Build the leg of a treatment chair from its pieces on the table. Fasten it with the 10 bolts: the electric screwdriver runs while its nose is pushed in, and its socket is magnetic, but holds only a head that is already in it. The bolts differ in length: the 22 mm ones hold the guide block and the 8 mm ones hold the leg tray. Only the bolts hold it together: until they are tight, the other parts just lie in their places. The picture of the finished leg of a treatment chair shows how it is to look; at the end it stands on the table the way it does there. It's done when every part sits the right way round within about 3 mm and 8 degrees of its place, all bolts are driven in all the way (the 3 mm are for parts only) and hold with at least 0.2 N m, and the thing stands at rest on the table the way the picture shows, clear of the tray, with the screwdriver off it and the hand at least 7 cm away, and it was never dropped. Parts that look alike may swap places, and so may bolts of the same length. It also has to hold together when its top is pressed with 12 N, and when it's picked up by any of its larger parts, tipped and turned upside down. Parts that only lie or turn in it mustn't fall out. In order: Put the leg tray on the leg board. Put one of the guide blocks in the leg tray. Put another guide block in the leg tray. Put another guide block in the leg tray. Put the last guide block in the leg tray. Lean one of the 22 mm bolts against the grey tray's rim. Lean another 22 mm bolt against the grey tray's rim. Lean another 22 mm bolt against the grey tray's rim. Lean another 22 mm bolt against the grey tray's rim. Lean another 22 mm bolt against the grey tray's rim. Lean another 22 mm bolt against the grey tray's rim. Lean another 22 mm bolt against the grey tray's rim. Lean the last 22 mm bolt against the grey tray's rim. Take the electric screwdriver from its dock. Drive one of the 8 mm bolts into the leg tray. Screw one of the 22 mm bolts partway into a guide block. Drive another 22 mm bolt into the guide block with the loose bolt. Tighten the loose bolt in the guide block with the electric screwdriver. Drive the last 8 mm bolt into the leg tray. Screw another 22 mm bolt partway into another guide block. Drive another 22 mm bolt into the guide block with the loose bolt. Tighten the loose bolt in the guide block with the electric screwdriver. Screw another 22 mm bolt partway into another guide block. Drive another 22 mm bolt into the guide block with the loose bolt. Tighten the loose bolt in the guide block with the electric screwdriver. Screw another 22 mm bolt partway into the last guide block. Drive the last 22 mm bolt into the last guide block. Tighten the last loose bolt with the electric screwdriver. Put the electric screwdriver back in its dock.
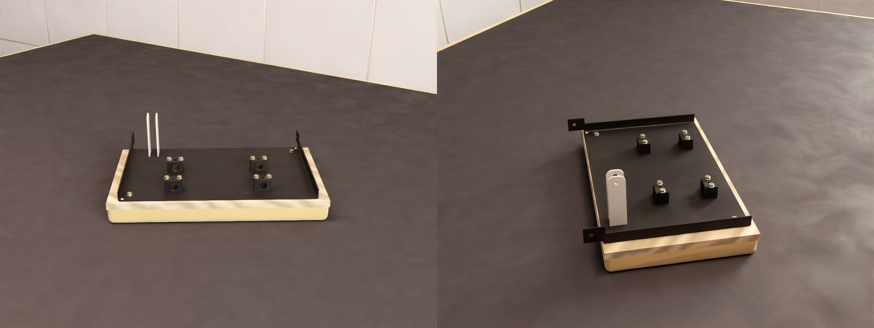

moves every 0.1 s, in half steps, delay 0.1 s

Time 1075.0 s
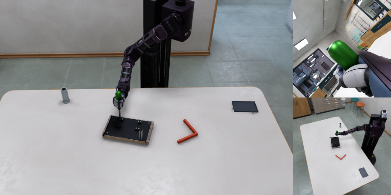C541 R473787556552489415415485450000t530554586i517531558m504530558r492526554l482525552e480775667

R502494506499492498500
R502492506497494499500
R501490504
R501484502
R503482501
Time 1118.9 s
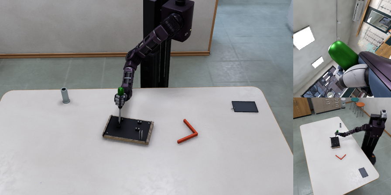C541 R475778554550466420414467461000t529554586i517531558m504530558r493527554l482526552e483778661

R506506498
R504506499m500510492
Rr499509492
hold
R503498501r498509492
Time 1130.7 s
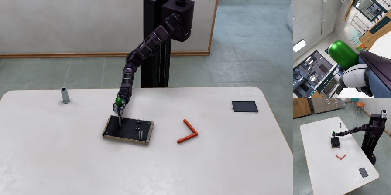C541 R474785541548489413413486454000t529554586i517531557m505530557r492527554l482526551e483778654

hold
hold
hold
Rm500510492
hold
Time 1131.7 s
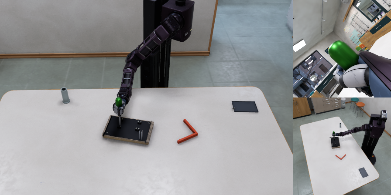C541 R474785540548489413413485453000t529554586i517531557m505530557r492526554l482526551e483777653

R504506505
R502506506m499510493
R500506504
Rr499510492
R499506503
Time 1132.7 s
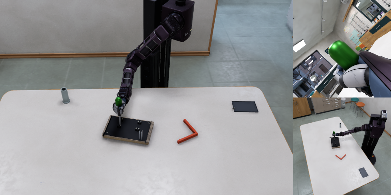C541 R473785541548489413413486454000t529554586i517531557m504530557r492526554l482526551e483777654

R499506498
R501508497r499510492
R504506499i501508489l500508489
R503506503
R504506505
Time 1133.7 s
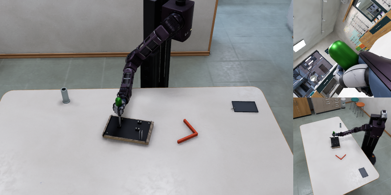C541 R474785541548489413413485454000t529554586i517531558m504530557r492527554l482526552e483778654

hold
hold
hold
Ri500508488
hold
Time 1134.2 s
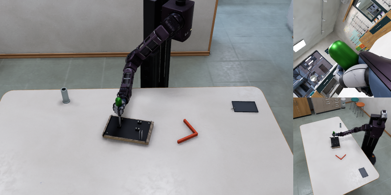C541 R474785541548489413413485454000t529554586i517531558m505530557r492527554l482526552e483777654

hold
hold
hold
hold
hold
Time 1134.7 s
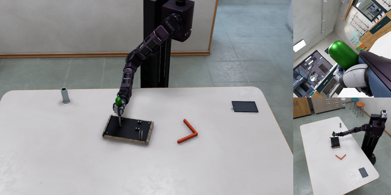C541 R474785541548489413413485454000t529554586i517531557m505530557r492527554l482526552e483777654

hold
hold
Rl500508488
hold
hold
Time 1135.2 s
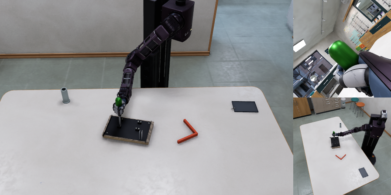C541 R474785541548489413413485454000t529554586i517531557m505530557r492527554l482526552e483777654

hold
hold
hold
hold
hold
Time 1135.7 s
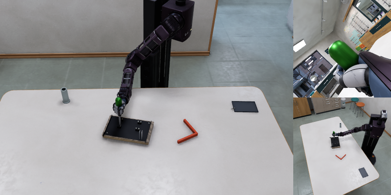C541 R474785541548489413413485454000t529554586i517531557m505530557r492527554l482526552e483777654

R501506502
R501502502
R501500504
R500498504
R500498504
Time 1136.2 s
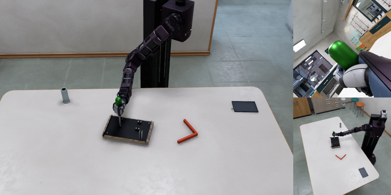C541 R474785541548489413413486454000t529554586i517531557m505530557r492527554l482526552e483778654

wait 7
Rm499510493
hold
hold
hold
Ri501508488
hold
hold
hold
R503504501
R501506502m500510492
hold
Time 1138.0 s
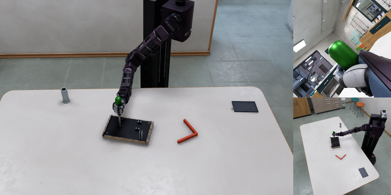C541 R473784541548488413413485454000t529554586i517531557m504530557r492527554l482526552e483777654

hold
R503506501
hold
Ri500508488
hold
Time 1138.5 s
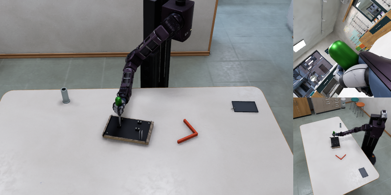C541 R474785541548489413413486454000t529554586i517531557m505530557r492527554l482526552e483778654

R501506502
R500506500
hold
R502506499
hold
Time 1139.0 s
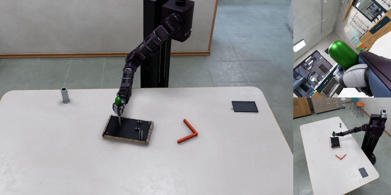C541 R473785541548489413413486454000t529554586i517531557m505530557r492527554l482526552e483777654

R503506501
R503506503
hold
R501506504
hold
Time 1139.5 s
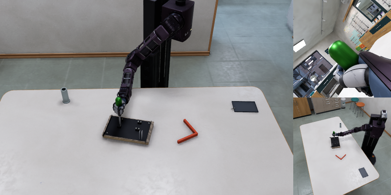C541 R474785541548489413413485454000t529554586i517531557m505530557r492527554l482526552e483778654

R500506504
R499506503
hold
R502506499
R502506499
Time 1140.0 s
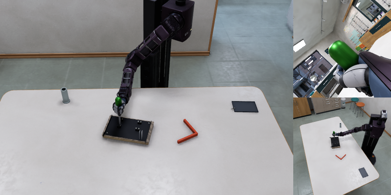C541 R473785541548489413413486454000t529554586i517531557m505530557r492527554l482526552e483777654

hold
hold
hold
hold
hold
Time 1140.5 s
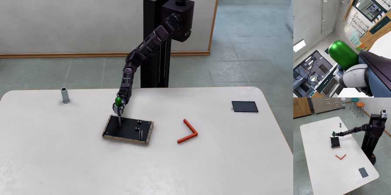C541 R473785541548489413413485454000t529554586i517531557m505530557r492527554l482526552e483777654

Rr499509492
hold
hold
hold
Rm500510493
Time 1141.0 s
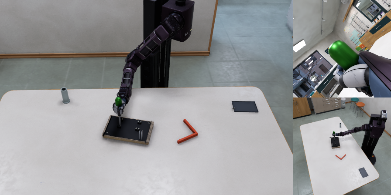C541 R473785541548489413413485454000t529554586i517531557m505530557r492526554l482526552e483777654

hold
hold
hold
hold
hold
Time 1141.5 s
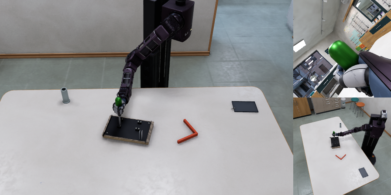C541 R473785541548489413413485454000t529554586i517531557m505530557r492526554l482526552e483777654

hold
Ri501508487
hold
hold
hold
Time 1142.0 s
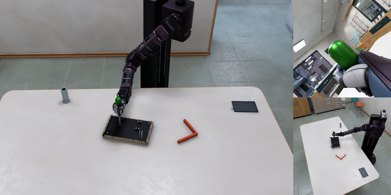C541 R473785541548489413413485454000t529554586i517531557m505530557r492526554l482526552e483777654

Rm499510492
hold
hold
R502506499
R501506497
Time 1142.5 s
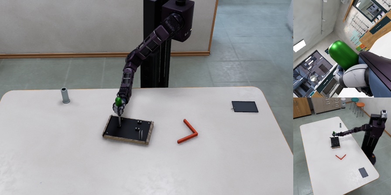C541 R473785541548489413413485454000t529554586i517531557m504530557r492526554l482526552e483777654

R504508499
hold
R504506505i500508488
R504506505
R502508506
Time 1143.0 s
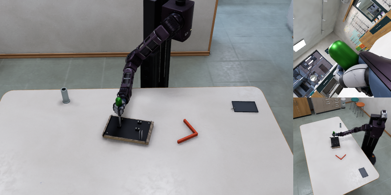C541 R474785541548489413413485453000t529554586i517531557m504530557r492526554l482526551e483778654

Rm500510493
R500506504
R498506505
R497506503
R496508501
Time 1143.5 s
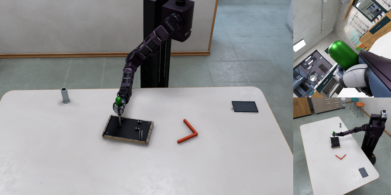C541 R474785541548489413413486453000t529554586i517531557m505530557r492526554l482526551e483778655

hold
R497506499
R499506498
R500506496
hold
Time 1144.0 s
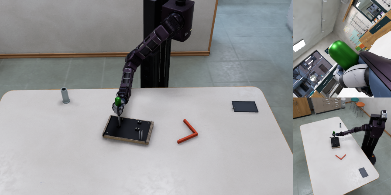C541 R473785541548489413413486454000t529554586i517531557m505530557r492526554l482526551e483777654

R504506499
R505506502
Rl501508488
hold
hold
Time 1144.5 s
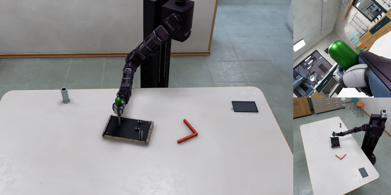C541 R473786541548489413413485454000t529554586i517531557m505530557r492526554l482526551e483777654

hold
Ri501508488r498510493
Rl500508488
hold
hold
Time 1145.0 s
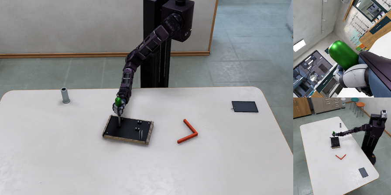C541 R473786541548489413413485453000t529554586i517531557m505530557r492527554l482526551e483777654

hold
hold
Rr499509492
R503500503499498498500
R502494506499494498500
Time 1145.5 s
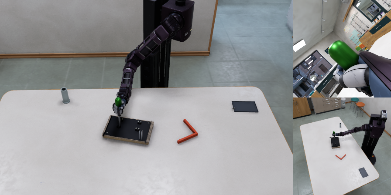C541 R473786541548489413413485453000t529554586i517531557m505530557r492527554l482526551e483777654

R502490506499492498500
R502490506i500508488m499510492
R501484504
R503480503
R503482503
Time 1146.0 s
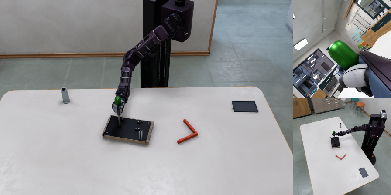C541 R473783542551488415414486450000t529554586i517531557m504530557r492526554l482526551e480775655

hold
hold
Rr500509492
hold
hold
hold
Rm500510493
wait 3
Rl500508489
Rr499509492
hold
hold
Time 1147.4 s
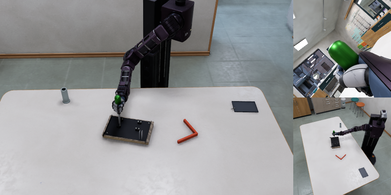C541 R473782542551488415414486450000t529554586i517531557m504530557r492526554l482526552e480774655

Rr498509492
hold
hold
hold
hold
hold
Ri501508489
hold
Rm500510492r499510492
hold
hold
hold
Rr500510492
hold
hold
hold
Rl500507488
hold
Rr498509492
hold
Ri500508488
hold
hold
hold
hold
hold
hold
hold
hold
hold
Rl501508488
hold
hold
Rr500510492
Ri501508488
hold
hold
hold
hold
Rr498509492
hold
hold
hold
Rm499510493
hold
Ri500508488l500508488
hold
hold
hold
hold
hold
Rm500510492
hold
hold
hold
Rr500510492
hold
hold
hold
hold
hold
hold
Rr498509492
Ri501508488m500510493
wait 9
Rm500510492
Ri500508488
hold
hold
Rr500509492
hold
hold
hold
hold
hold
Rr499509492
hold
hold
hold
Rm499510493r498509492
hold
hold
hold
Ri501508488
hold
Rm500510492
R504486500
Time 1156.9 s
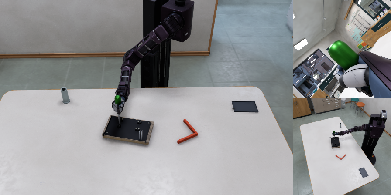C541 R473782542551488415414486450000t529554586i517531557m504530558r492526554l482526552e480774655

R504470500
R503460501r499510492
R503460501
R503472501
hold
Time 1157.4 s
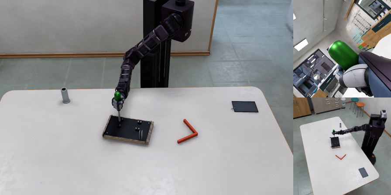C541 R473776542551488415414486450000t529554586i517531557m505530557r492526554l482526551e480775656

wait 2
Rr500510492
hold
B502506509
Ri500508488 B505516525
R508494503 B509527541
